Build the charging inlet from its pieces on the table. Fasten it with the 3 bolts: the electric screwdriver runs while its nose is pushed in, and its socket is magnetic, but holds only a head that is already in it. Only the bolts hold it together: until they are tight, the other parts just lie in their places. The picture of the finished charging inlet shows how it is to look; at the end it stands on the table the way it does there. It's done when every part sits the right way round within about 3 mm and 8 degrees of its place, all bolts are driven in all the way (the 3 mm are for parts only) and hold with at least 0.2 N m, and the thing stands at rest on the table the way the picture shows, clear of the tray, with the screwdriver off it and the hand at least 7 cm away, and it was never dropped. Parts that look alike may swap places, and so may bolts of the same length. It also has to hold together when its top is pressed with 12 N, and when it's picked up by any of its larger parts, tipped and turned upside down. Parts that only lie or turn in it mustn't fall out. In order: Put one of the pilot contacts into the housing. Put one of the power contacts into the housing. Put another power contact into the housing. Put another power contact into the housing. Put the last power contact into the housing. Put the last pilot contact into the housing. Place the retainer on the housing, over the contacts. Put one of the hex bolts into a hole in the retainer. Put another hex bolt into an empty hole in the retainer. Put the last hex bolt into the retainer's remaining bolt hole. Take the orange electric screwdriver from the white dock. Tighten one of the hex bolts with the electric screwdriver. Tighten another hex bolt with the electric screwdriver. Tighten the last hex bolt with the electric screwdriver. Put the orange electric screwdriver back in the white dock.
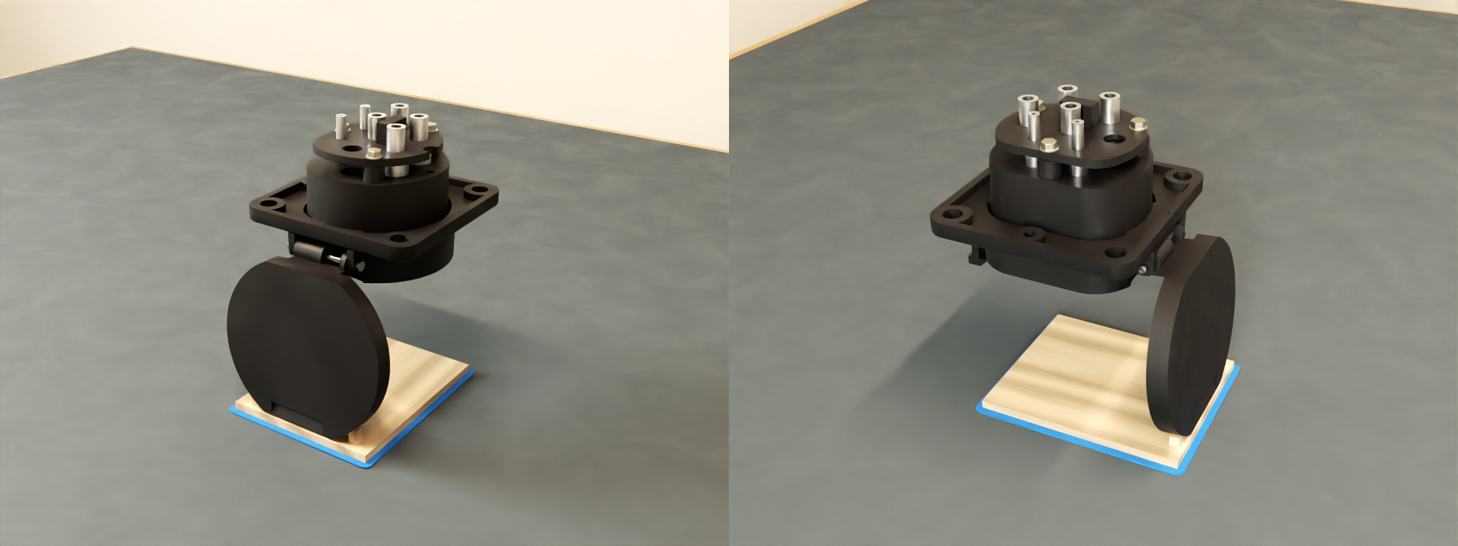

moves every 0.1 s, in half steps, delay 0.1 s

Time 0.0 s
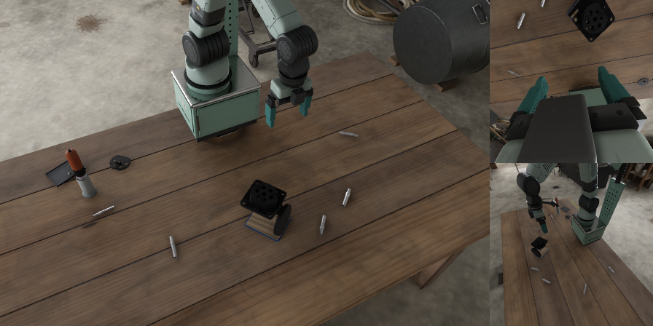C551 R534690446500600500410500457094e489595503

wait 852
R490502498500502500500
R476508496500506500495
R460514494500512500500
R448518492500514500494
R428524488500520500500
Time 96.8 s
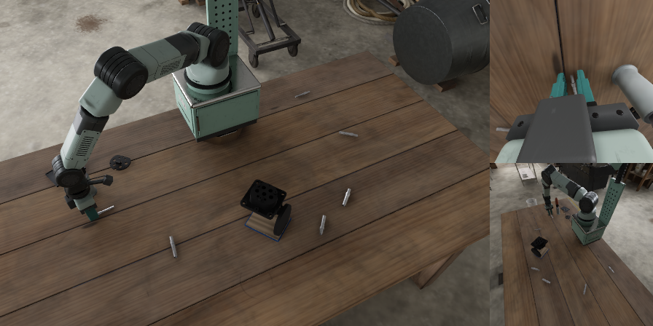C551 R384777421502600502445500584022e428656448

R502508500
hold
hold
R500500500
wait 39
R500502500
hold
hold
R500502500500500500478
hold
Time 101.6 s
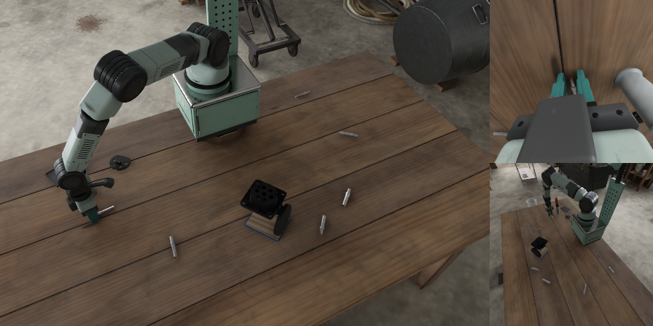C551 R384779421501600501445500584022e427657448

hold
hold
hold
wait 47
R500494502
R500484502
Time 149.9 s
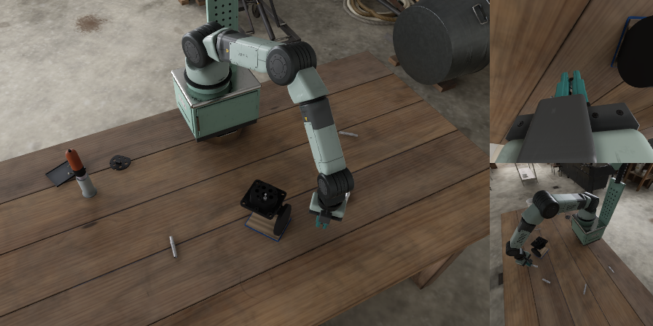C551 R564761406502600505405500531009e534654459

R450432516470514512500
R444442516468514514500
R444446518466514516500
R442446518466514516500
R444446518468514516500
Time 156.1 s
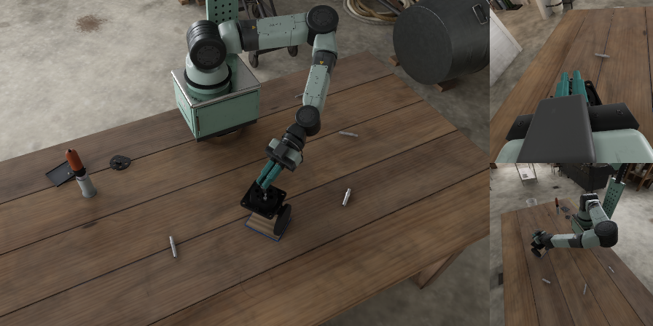C551 R517727415441540430424500565009e565672531

R496502494
R498502496498500502500
R500502500494500504500
R504502504488500508500
R506502506486500510500
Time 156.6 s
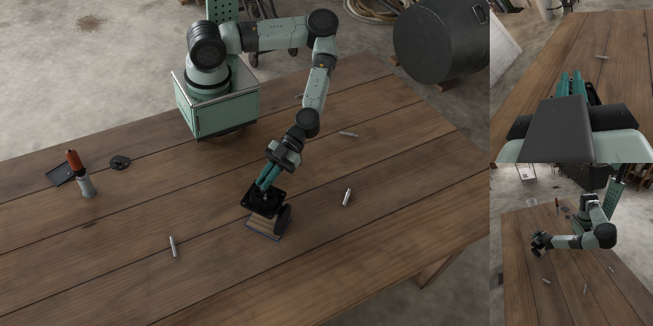C551 R516727415440537429424500565009e565675531

R506502506486498510500
R506500506488500510500
R506500506488500510500
R506502506486500510500
R506504506486500510500
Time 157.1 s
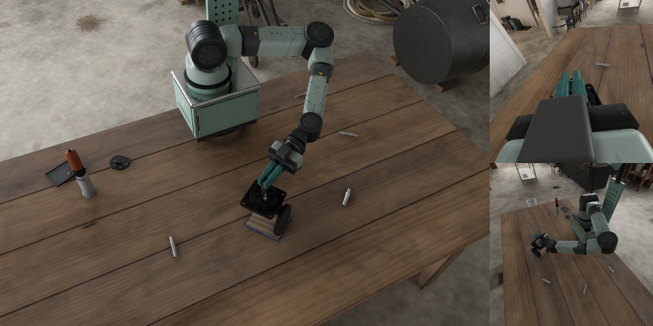C551 R518728417437523426423500564009e565690538

R506504506488500508500
R506504506490500508500
R506506506490500508500
R504508504
R502510502
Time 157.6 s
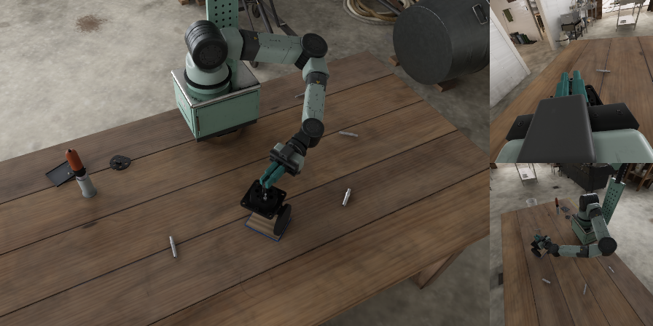C551 R519729418436510424424500565009e562704542

R500512500
R500512500
R500512502500500500500
R500512502
R500512502
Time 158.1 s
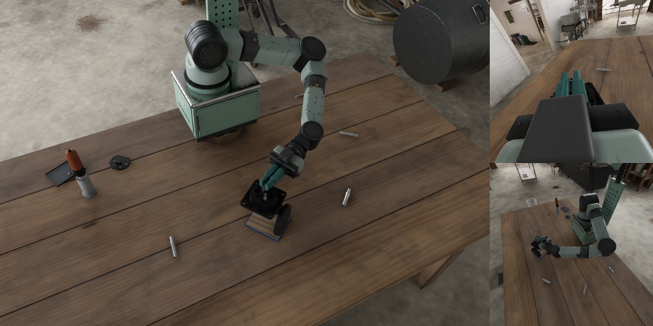C551 R519732419436510424424500565009e561707543

R500512500
R502514500
R502512500
R502512502
R502512502
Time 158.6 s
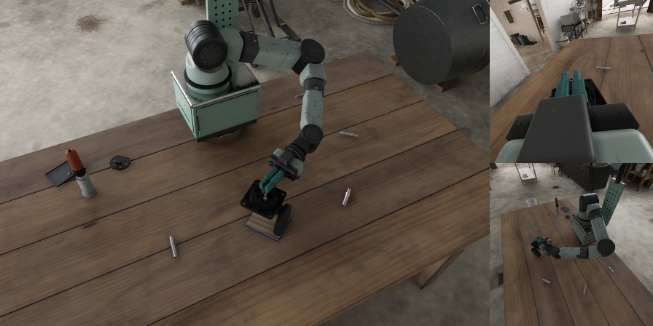C551 R519735419436510424424500565009e560709542

R502514502
R502510500
R502506500
hold
hold
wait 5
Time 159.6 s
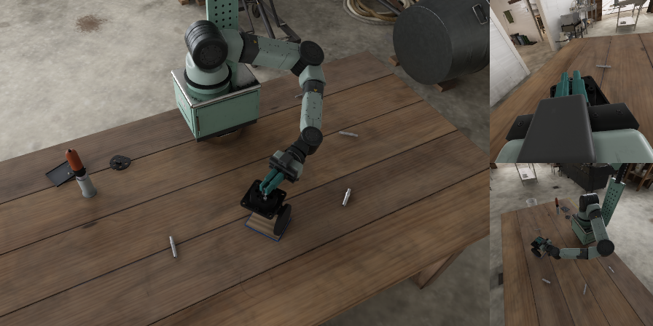C551 R519737419436510424424500565009e560711542

R502502502500498498514
R502502502500498498503
hold
hold
hold
hold
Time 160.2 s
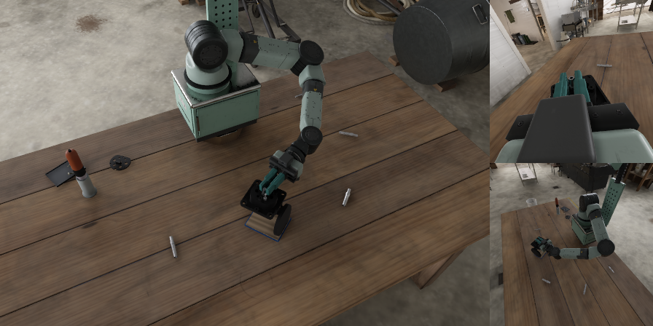C551 R520737419436510424423501564012e560711543

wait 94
R500498500
R500490502
R502480504
R506462508504500498500
R506446510508502494500
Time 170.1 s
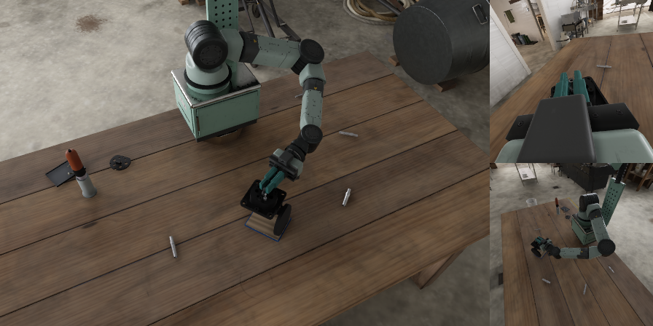C551 R520735419436510424423500564012e560709543

R498446510516506488500
R488462508520514482505
R476482502522520478500
R464502498522524478500
R458512496520526478497
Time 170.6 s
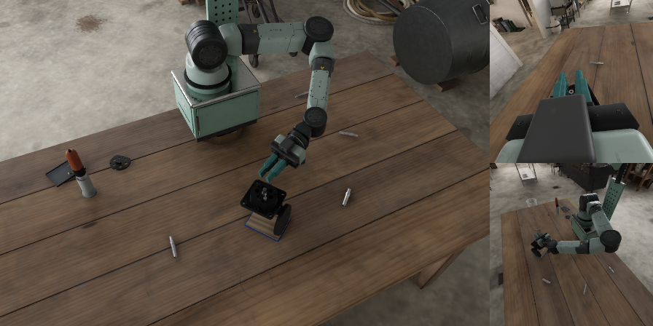C551 R518725421433529432429500571017e565684539

R458516494518526478500
R458518494516526478500
R460518496516526476500
R460518496516526474500
R458516494514526474503
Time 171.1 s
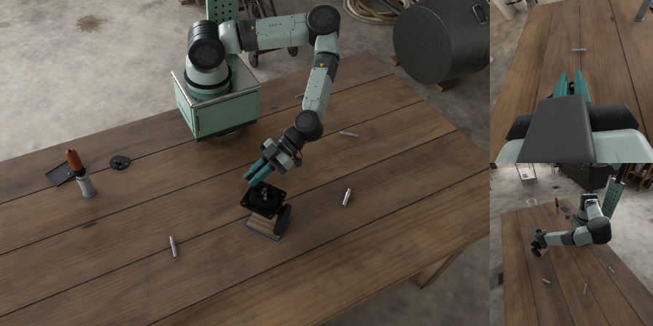C551 R507729420428553455448500585014e564664519

R452518496512526474500
R450520496512526474500
R448522496510526474500
R442522494508528472500
R436524494508526472500
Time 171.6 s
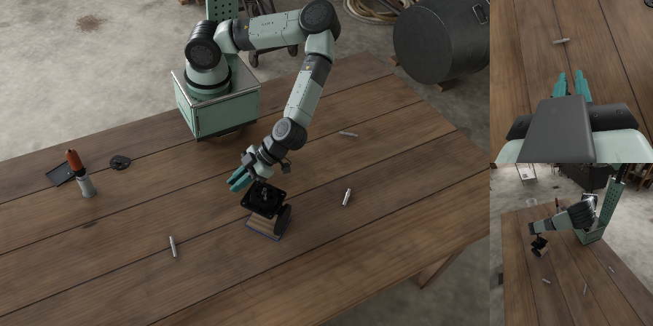C551 R495734419435573479469500595017e556649497

R430524492506526472503
R422526490504528472500
R422528488504528474500
R426524488502528476500
R438520488500530476500
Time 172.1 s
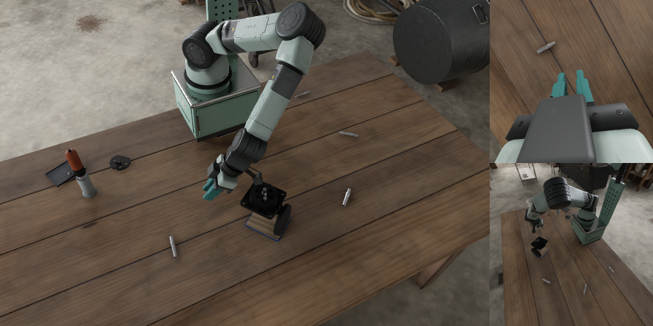C551 R476741416451587497493500600020e537639473

R450516490498532478500
R458512490498534480505
R464512492496534482500
R470510490496534484500
R474508492494536484500
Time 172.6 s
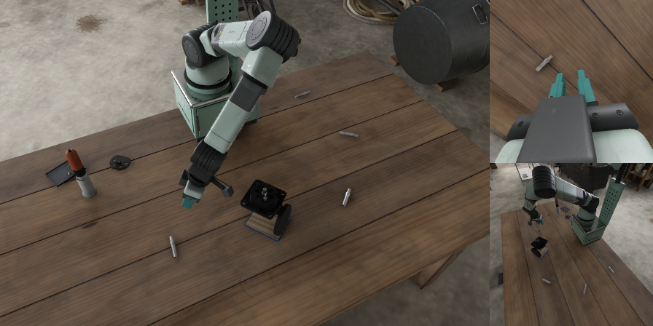C551 R463745414470595507522500597025e519636458

R478506490494534486500
R478506490494534486500
R480506490494536486500
R482504490492536488503
R486504490490536488500
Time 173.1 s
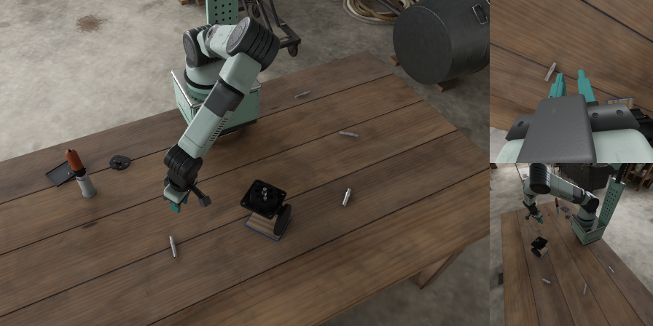C551 R457747411485598509552500585025e507636451

R486502488490536488500
R484502488490536490500
R486502488490536490497
R486502488488536490500
R484502488488536492500e480500494
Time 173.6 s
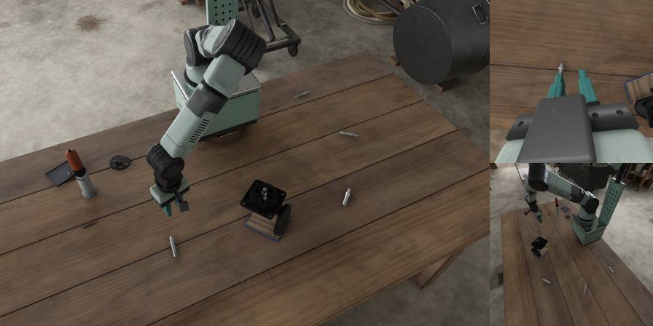C551 R453748408497600504577500564028e499636448

R484506488488536494500
R486524486488534494500
R486544484488534494500
R490562486492524496500
R496568490496512498500
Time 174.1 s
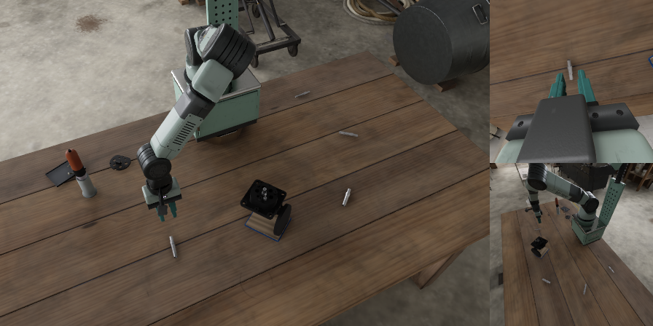C551 R449751405503600494592500539025e494638445

R498556494498504500500
R498534496
R500516496
hold
hold
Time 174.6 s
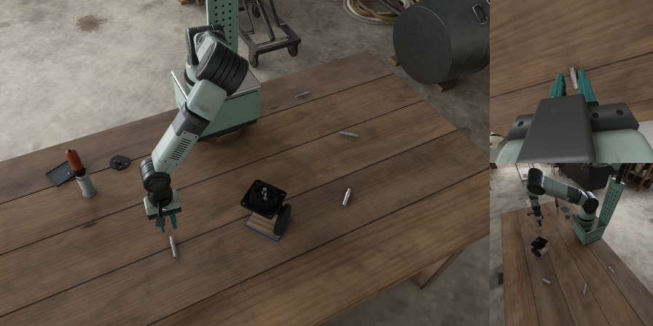C551 R448765403503600491595500531025e490646440

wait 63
R500502500
R500510498
R500522496
R502540494
R502550494
